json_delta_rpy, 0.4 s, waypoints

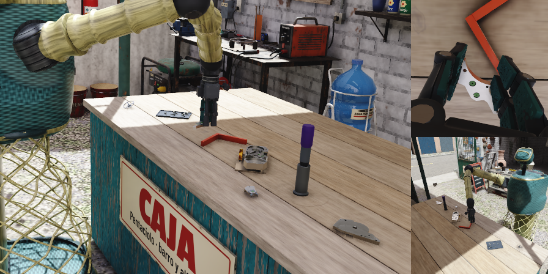R 686 -133 86, 0 0 -100, -10 -100 0, 44. Base. Camera -11 -1999 643, 33 89 -30, 94 -33 6

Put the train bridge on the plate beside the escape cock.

{"arm": {"position": {"x": 20.3, "y": -71.5, "z": 1.1}, "rotation": {"roll": -0.1, "pitch": 0.0, "yaw": -26.0}, "grip": 0.28}}
